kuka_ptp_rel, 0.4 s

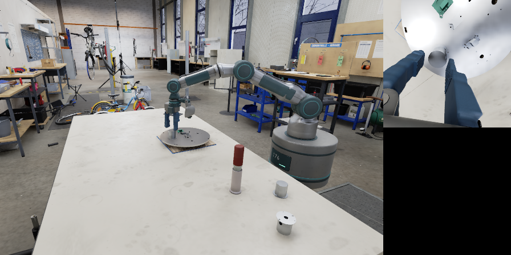R joints 26 57 52 0 71 -59, 689 -318 102, -1 0 -100, -55 83 0, 48. Torso joints 87. Base. Camera 1075 826 530, -37 -87 -33, -92 39 1

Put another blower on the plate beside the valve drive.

PTP_REL {A1 0.05, A2 -0.53, A3 -1.29, A4 0.00, A5 1.84, A6 -0.06}
